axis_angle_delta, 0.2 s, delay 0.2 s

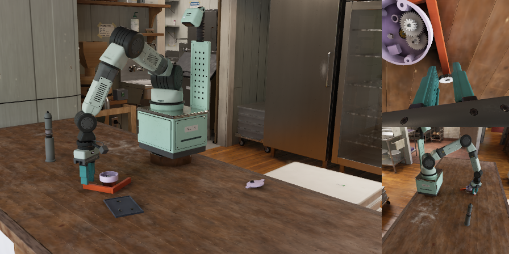R 467 72 37, 0 0 -100, 90 43 0, 26. Camera 1214 1442 597, -66 -71 -23, -74 68 1

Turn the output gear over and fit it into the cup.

position: 0.0 0.1 -0.3; rotation: 0.87 0.43 0.25 0.1; gripper: 2.2
